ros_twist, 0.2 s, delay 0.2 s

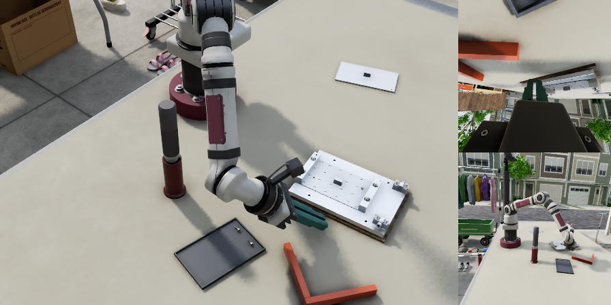R 457 -179 37, 47 60 -64, -77 64 4, 6. Camera 715 -785 821, -45 57 -69, 77 63 1

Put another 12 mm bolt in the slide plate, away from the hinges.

twist: {linear: {x: -0.006, y: 0.079, z: 0.026}, angular: {x: -0.63, y: 0.79, z: -0.23}}
gripper: {position: 0.000}
